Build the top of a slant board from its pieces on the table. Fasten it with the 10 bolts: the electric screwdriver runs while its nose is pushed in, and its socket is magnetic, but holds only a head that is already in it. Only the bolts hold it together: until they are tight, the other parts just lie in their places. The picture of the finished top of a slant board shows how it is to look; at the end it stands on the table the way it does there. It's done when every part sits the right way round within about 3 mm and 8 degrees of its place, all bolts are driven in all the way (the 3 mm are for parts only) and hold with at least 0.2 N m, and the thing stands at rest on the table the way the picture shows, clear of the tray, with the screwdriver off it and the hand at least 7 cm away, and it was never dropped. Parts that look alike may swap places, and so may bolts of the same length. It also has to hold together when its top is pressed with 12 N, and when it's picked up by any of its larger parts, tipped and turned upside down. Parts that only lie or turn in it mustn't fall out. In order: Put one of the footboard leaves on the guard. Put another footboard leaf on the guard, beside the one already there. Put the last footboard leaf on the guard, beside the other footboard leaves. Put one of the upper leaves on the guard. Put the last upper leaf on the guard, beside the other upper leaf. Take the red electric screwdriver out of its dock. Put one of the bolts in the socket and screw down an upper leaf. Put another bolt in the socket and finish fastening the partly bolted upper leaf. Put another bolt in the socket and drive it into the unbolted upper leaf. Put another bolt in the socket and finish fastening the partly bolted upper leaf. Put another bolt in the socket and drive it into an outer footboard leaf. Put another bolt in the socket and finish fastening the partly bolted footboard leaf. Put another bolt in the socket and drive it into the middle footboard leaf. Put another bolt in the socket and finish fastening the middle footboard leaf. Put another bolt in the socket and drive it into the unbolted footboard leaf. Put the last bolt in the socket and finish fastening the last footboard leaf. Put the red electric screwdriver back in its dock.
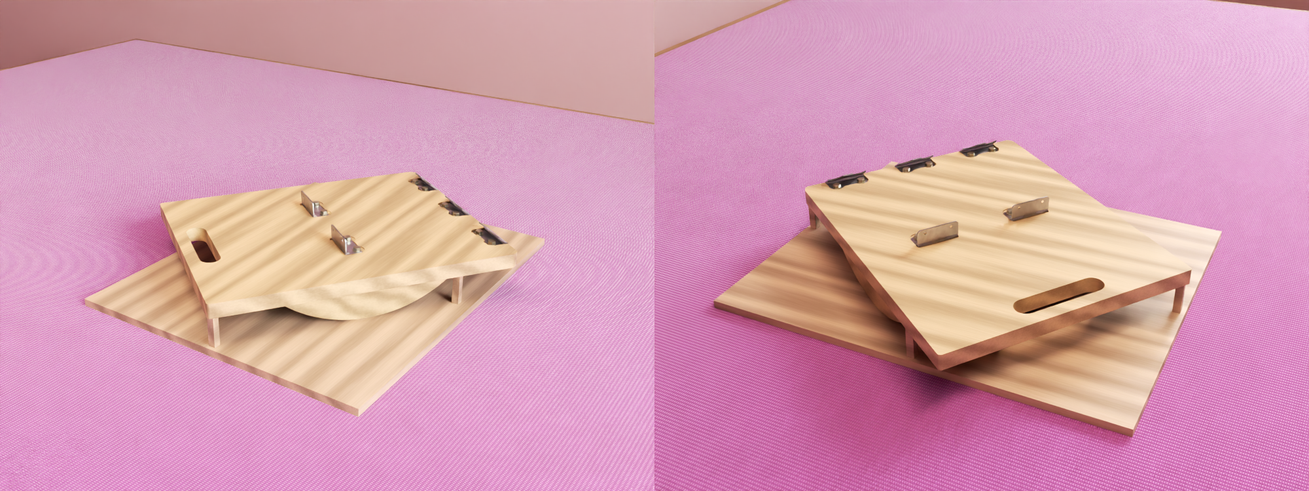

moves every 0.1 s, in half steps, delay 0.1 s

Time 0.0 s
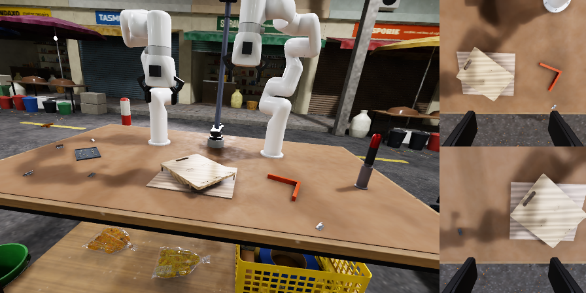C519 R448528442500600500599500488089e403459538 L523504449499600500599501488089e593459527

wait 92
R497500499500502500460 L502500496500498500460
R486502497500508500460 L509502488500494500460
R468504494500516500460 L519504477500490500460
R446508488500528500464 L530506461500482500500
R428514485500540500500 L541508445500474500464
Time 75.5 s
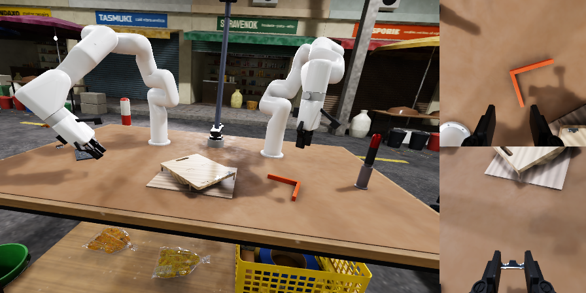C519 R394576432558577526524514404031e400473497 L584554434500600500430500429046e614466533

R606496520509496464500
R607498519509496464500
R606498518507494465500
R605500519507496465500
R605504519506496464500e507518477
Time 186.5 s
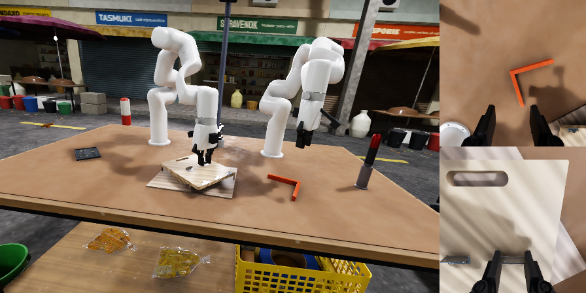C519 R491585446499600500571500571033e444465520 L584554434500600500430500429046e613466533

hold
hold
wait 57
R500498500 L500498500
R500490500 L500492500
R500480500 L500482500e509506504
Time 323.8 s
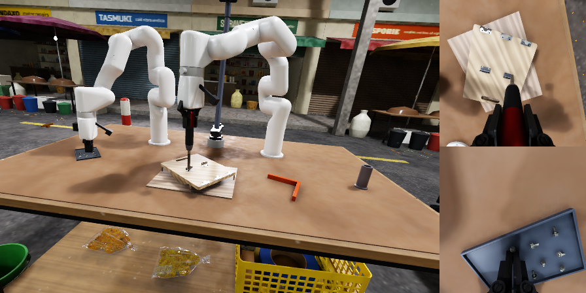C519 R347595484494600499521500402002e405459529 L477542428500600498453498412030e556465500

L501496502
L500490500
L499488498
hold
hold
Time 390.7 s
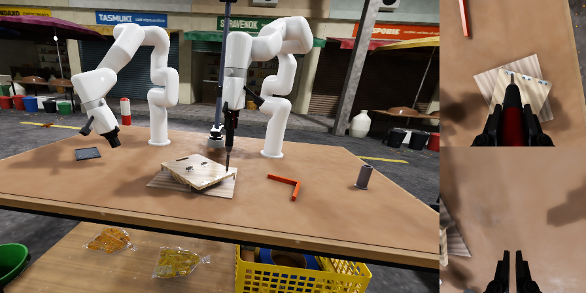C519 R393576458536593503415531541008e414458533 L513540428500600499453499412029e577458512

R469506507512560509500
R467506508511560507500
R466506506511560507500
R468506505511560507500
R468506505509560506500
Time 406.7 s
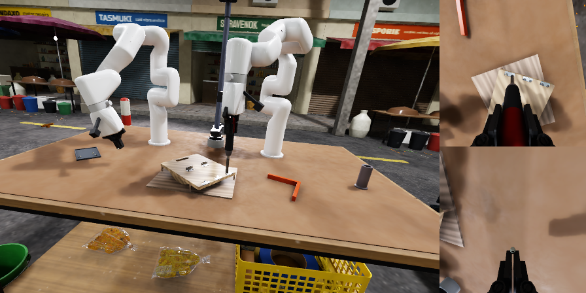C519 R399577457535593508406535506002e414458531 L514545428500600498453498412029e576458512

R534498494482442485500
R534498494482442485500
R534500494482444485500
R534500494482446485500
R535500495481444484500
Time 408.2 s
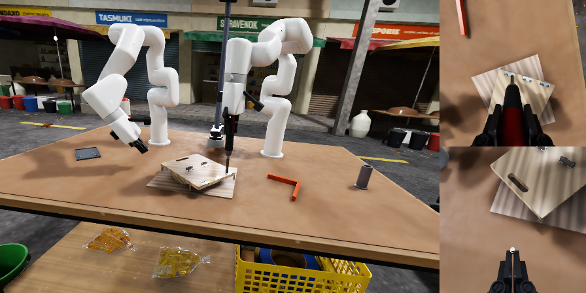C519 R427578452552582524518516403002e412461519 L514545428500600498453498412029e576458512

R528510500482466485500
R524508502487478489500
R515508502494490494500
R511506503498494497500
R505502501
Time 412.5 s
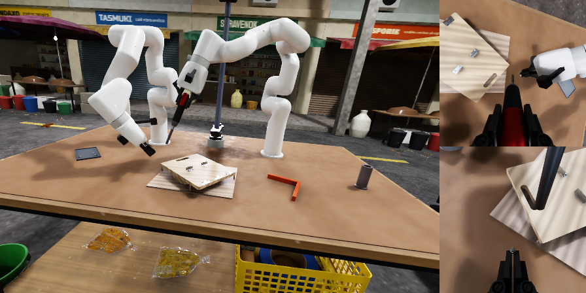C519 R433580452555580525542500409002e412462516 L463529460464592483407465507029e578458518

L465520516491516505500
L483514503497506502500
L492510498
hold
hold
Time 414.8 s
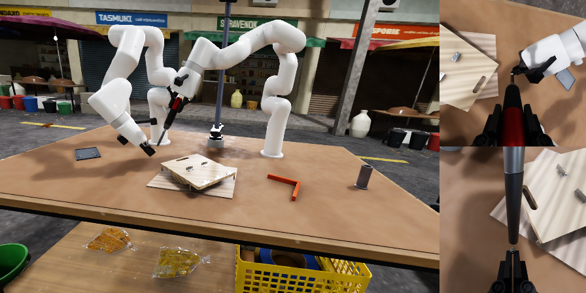C519 R433580452555580525542500409002e412462516 L457533462461590482409464518029e574458517

L495516499
L495512499
L495508499
L496508498
L496504498
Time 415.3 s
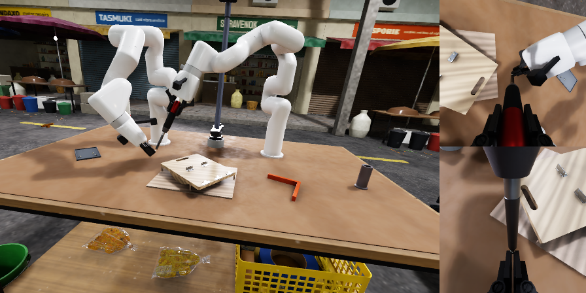C519 R433580452555580525542500409002e412462516 L455537462461590482408464518029e571458515

L497504499
hold
L500502500
L500502500505486504500
L500502500514464508500
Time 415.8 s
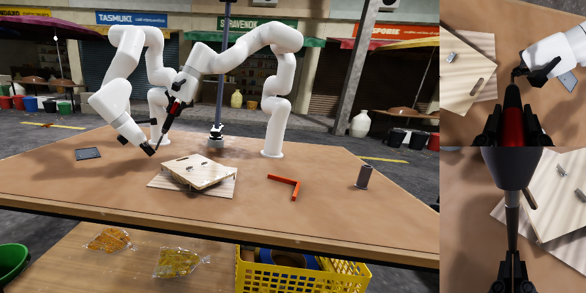C519 R433580452555580525542500409002e412462516 L454538462461590481409464518029e570459515

R501498502 L500502500521452511500
L500502500521450511500
L500500500519450512500
L500500500518450510500
L501498497521450511500
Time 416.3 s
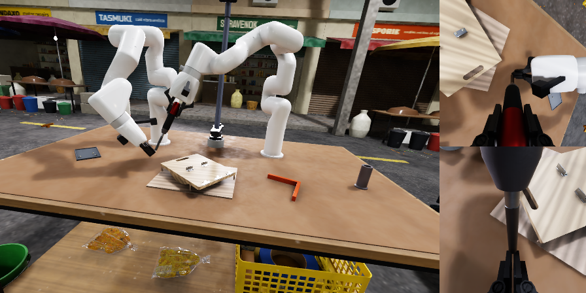C519 R433580452555580525542500409002e412461516 L455539462461590481413457474029e570459515

L499498498521450511500
L500498500521450511500
L500498500521450511500
L500498500521450511500
L500498500520450509500
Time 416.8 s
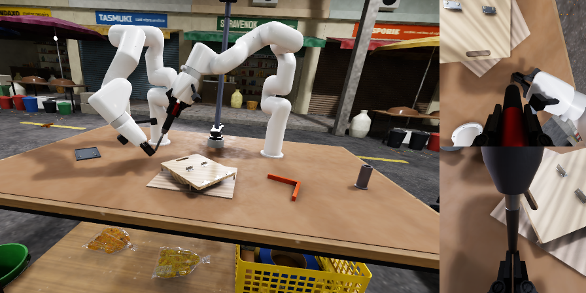C519 R433580452555580525542500409002e412461516 L455539461461590481441460430029e570459515

L500500500510470505500
hold
L502500499499502498500
hold
hold
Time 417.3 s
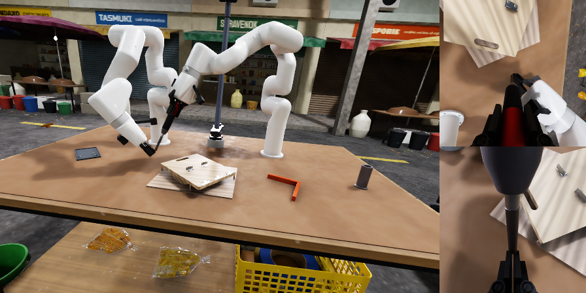C519 R433580452555580525542500409002e412461516 L455539462462590481460465415029e570459515

hold
L500500500
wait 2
R500500500500500500503
hold
L502498499
R495494499 L506492499
R488488496503502501500 L511482496
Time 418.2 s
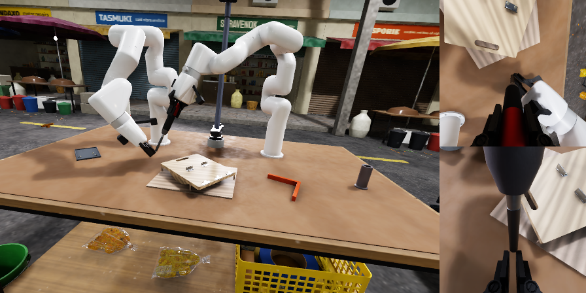C519 R433580452555580525542500409008e412461516 L455539461463591481459465415029e570459515

R479482496508510505500 L527476483502500496500
R471482501512518509500 L545476470505500492500
R461482505517530513500 L561474454507500489500
R457486510522538517500 L575480443507500484500
R455492515526544519500 L582484434508500481500
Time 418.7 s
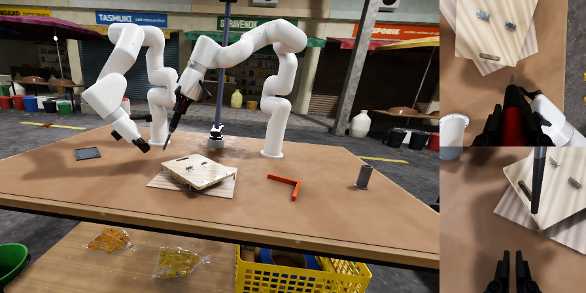C519 R427576452553581525528511405008e412461519 L464534455468593484457470415029e574458516

R452496517530548522500 L586488430509500480500
R452498517529550520500 L586494430510498482500
R455498518527550521500 L588500428509498480500
R454498516525550522500 L585504432509500480500
R454502516527550521500 L585508432509500480500
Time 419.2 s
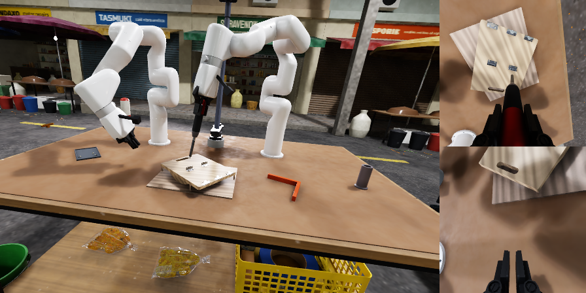C519 R414575456549584523481536409008e412459524 L487532437485598491454485413029e574458513

R452504517526552519500 L577514437509500483500
R454504516524552521500 L561520449506500487500
R454504516522552522500 L540524466504500491500
R455504518524552521500 L527526479501500495500
R453506519523552519500 L511522491501500497500
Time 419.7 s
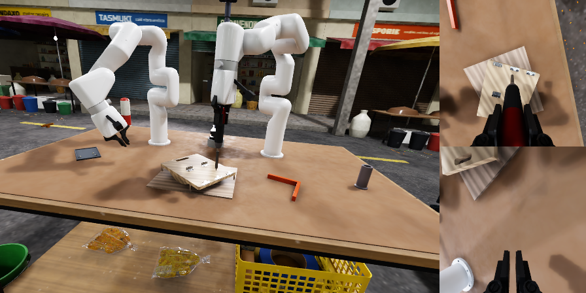C519 R401576461543588521434546440008e412459527 L505537422499600498452498412029e570460507

R456506517520550518500 L502514499
R454508516521554520500 L500506500
R454510516519554519500
R455512518519554519500
R455512518519554519500
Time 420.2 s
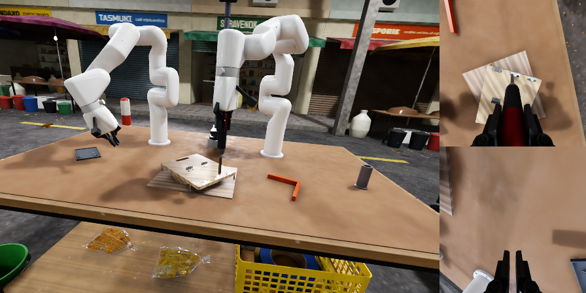C519 R389578466538591519409540491008e411459529 L507541420500600498452498412029e569460506

R455514515518554517500
R455516515518556517500
R455514515516556518500
R455516515515554517500
R457518514514554515500
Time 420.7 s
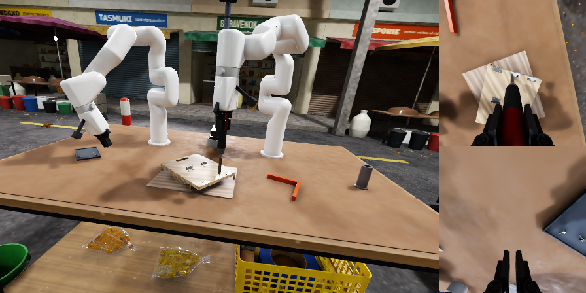C519 R376581471531594516413521545008e409459528 L506541420500600498452498412029e569460506

R457520514515556517500
R460522515512552516500
R468524512510544513500
R476526510506532510500
R484526505504520507500
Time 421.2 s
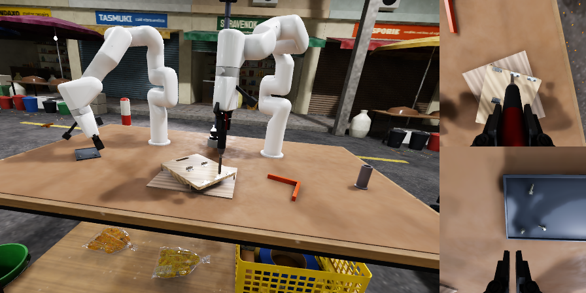C519 R366587475527595514444503583008e406460525 L506540420500600498452498412029e569460506

R492522502502510503500
R497514499
hold
R503502501500500500500
hold
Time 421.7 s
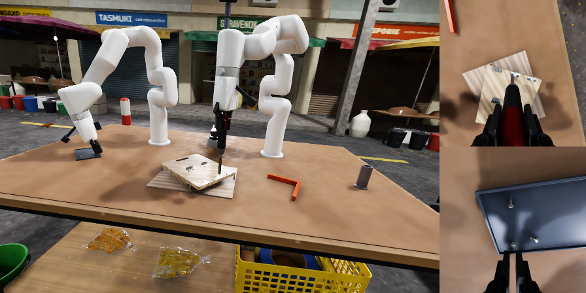C519 R363592476525596514452500588008e404461522 L506540420500600498452498412029e569460506

hold
hold
hold
hold
hold
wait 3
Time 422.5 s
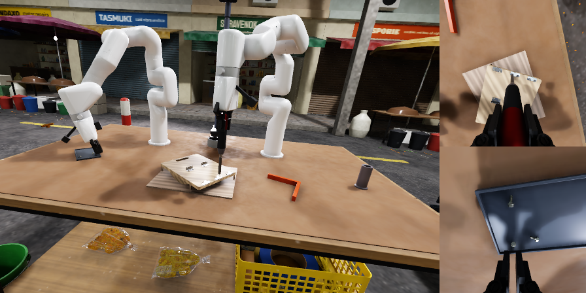C519 R363592475525596513452500588008e404461522 L506540420500600498452498412029e569460506

hold
hold
hold
hold
hold
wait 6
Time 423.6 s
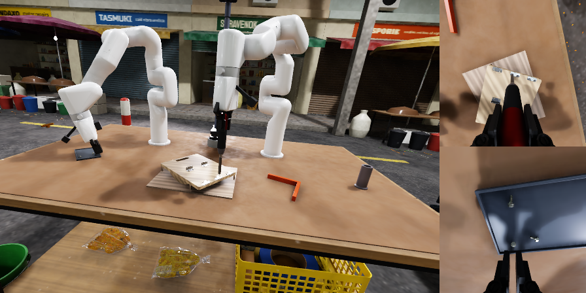C519 R363592475525596513452500588008e404461522 L506540420500600498452498412029e569460506

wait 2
R500502500
R500508500 L501502502
R500512500500502500500 L501504502
R500510500 L501504502
R500506500 L500502500
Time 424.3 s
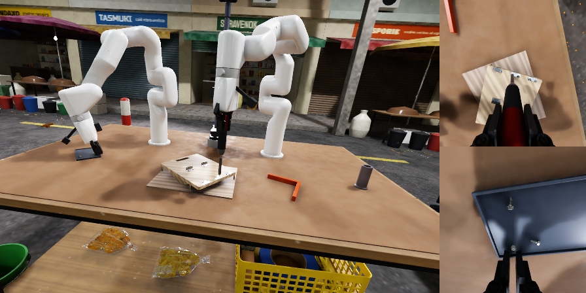C519 R363594475525596513453500588008e403461521 L507541421500600498452498412029e570460506

R500504500 L500502500
L498504501
L498504501
R500502500500500500492 L500504500
L500504500
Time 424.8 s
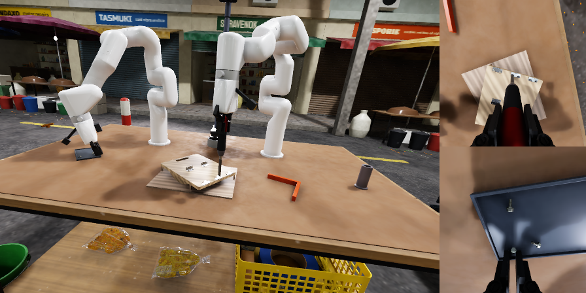C519 R363594475525596513453500588008e403461521 L506543421500600498452498412029e569460506

L500504500
hold
hold
L498500501
hold
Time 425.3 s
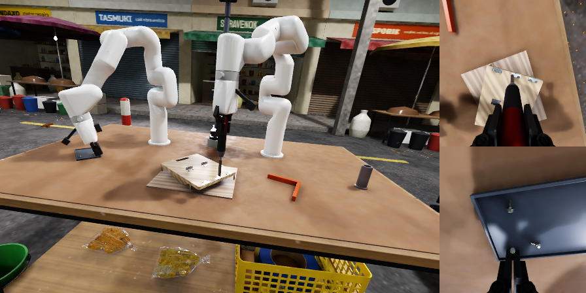C519 R363594475525596513453500588002e403461520 L506543421500600498452499412029e569460506

hold
hold
L500500500
hold
hold
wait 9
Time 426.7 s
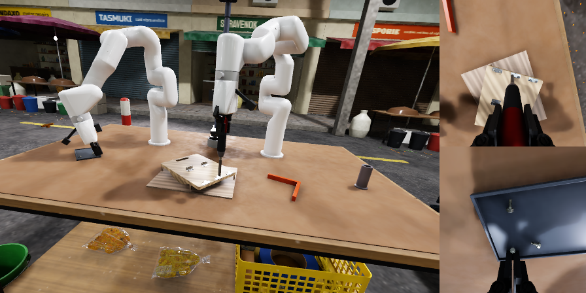C519 R363594475525596513453500588002e403461520 L506543421500600498452498412029e569460506

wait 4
R500500500
R500492500 L500502500
R503484501499496498500 L501504502
R507474496496490498500 L501506502
R515468493495480496500 L501510502
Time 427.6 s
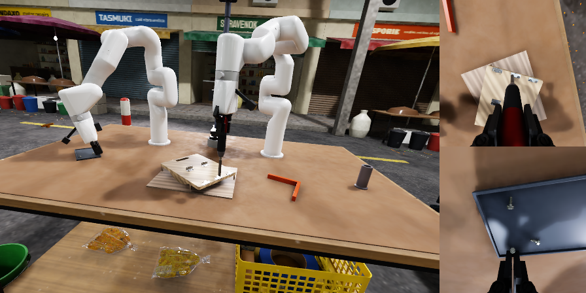C519 R364593475525596513452501588002e404461522 L506543421500600498452498412029e569460506

R524468490493466492500
R534472487491456489500 L501510502
R540476485489450486500 L501510502
R542480484487446487500
R545484485486444485500 L500510500
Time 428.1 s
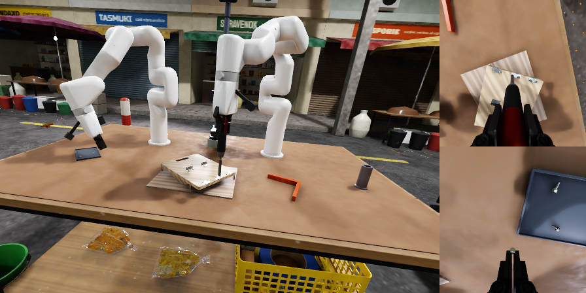C519 R371585473528595514426511567002e408459527 L506544421500600498452498412029e569460506

R543486486486446485500
R543486486485446483500 L501510502
R545486485484444484500
R545488485484444484500 L501510502
R545490485484448484500
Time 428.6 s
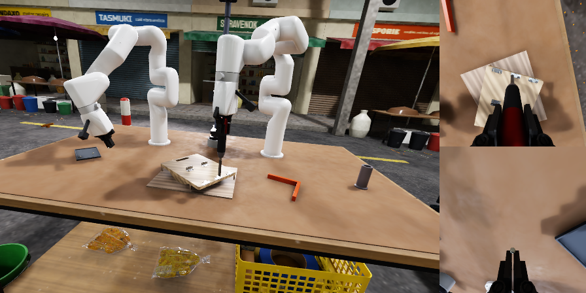C519 R383581468532593517406530517002e410459529 L506544421500600498452498412029e569460506

R545490482481448484500
R544490483481446484500 L501510502
R545492485482446483500
R545492482481446484500
R545494482481448484500 L501510502
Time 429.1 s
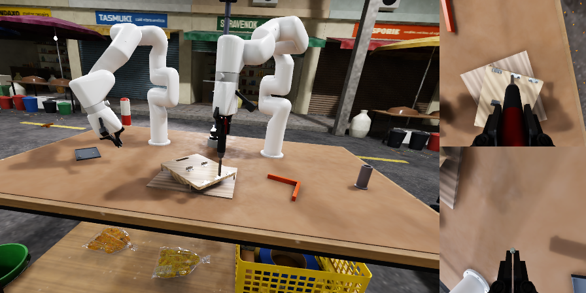C519 R394578464536591519414541469002e412458529 L506544421500600498452498412029e569460506

R546494484481448484500
R546496484478448483500
R546498484477448481500 L501510502
R547498485477448481500
R549498484477448481500
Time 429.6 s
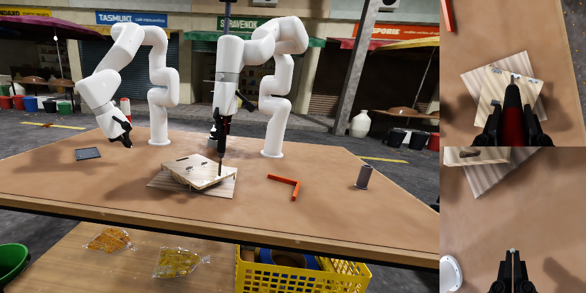C519 R408577459541589520452540422002e413459527 L506544421500600498452498412029e569460506

R546500484478450483500
R546502484477450481500
R545502485475450482500
R543504486475452482500
R545506485475452482500 L500510500
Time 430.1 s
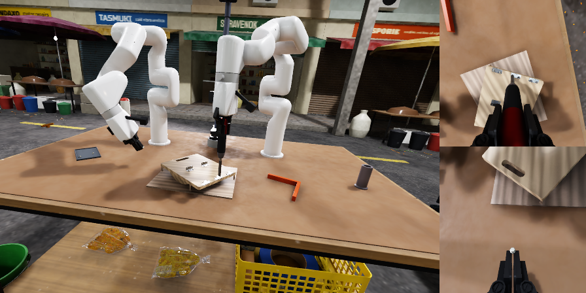C519 R421577455546586522503523403002e413459524 L507545421500600498453499412029e569460506

R542508489478458483500
R539508491482466485500
R530512496487476489500
R521510499491486494500
R513508502 L501508502
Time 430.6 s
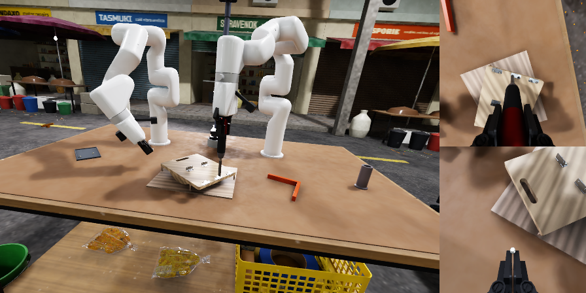C519 R431579451549584523539502408002e414460519 L506545421500600499452499412029e569460505

R505504501
R501502502500500500500
R500500500
hold
hold
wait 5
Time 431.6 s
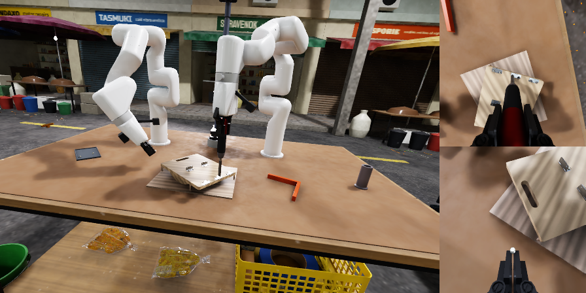C519 R433580452550584523542500409002e414461519 L506545421500600498452499412029e569460506

hold
L501508502500498500500
L500502500500494500500
L500496500500492500500
L500492500
L500488500
hold
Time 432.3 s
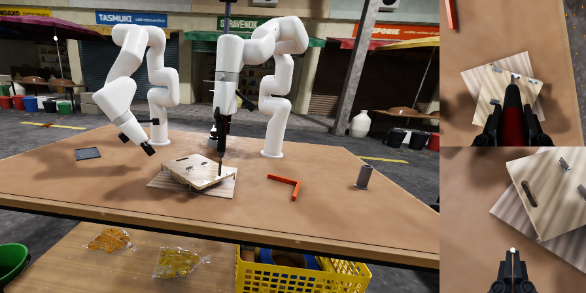C519 R433580452550584523541500409002e414461519 L507544421500600498456499410029e569460506

hold
hold
hold
hold
hold
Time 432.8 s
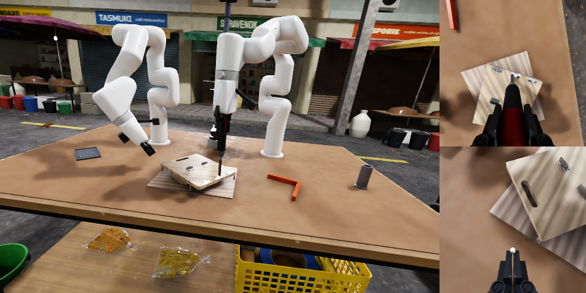C519 R433580452550584523541500409002e414461519 L506543421500600499456499410029e569460506

hold
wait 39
L500490500
L498482501
L491470508498506504500
L480464517496516505500
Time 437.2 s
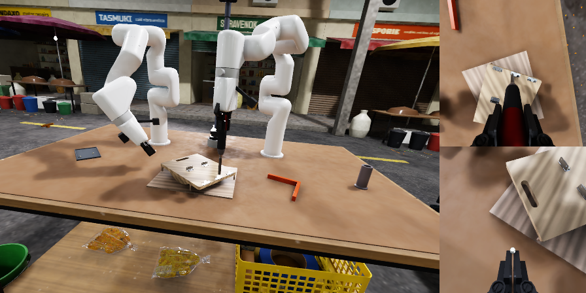C519 R433580452550584523542500409002e414461519 L506541421500600498456498410029e569460506

L462458530495528508500
L451460543495538510500
L439464553491548512500
L432472557487552513500
L429478561487552513500
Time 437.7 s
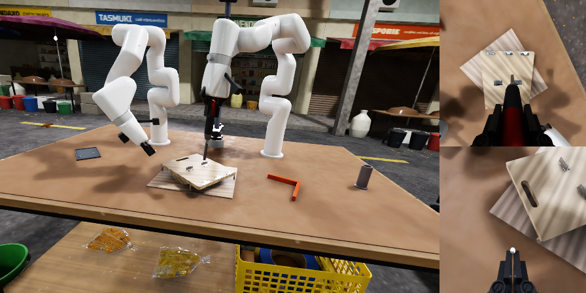C519 R433580452550584523542500409002e414461519 L494531432489599494429488431029e574458512

L428478562485552514500
L427484565482552513500
L429490564480552510500
L428494562478552511500
L428498562478552511500
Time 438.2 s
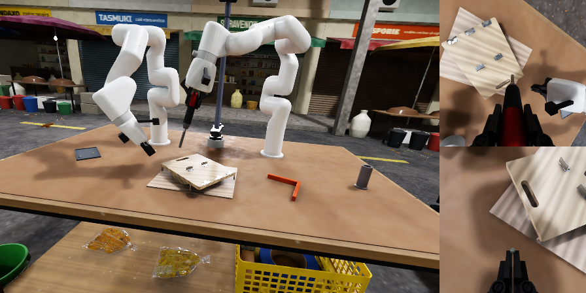C519 R433580452550584523541500409002e414461519 L474527449474596487407471476029e577458517

L434506556477546509500
L442514547481538507500
L455520534485528507500
L469520519490516503500
L483514503495508503500
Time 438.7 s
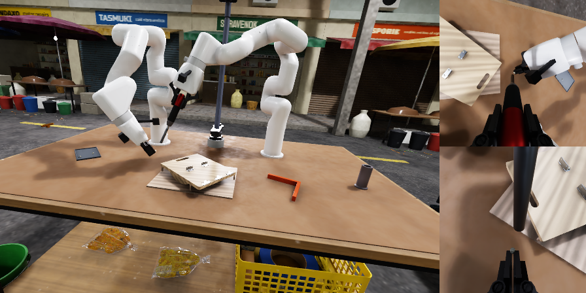C519 R433580452550584523542500409002e414461519 L460530462462591482408464514029e576458518

L491512501
hold
hold
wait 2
L500500500
hold
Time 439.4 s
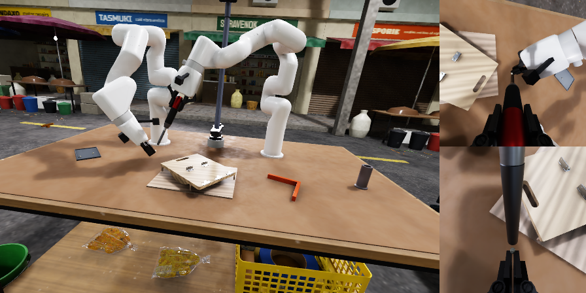C519 R433580452550584523541500409002e414461519 L457532463461590482409464518029e574458517

hold
hold
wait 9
L499502498
L496512498
L493520497
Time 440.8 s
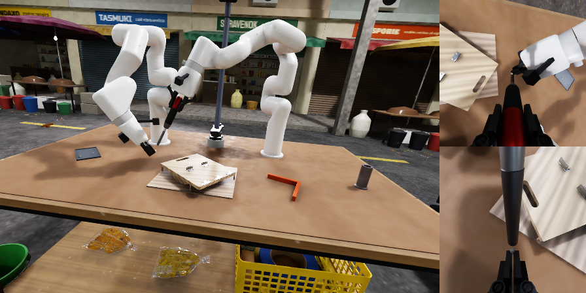C519 R433580452550584523541500409002e414461519 L457533462461590482409464518029e574458517

L491520496
L493512497
R500498500 L493508497
L496506498
L497506499
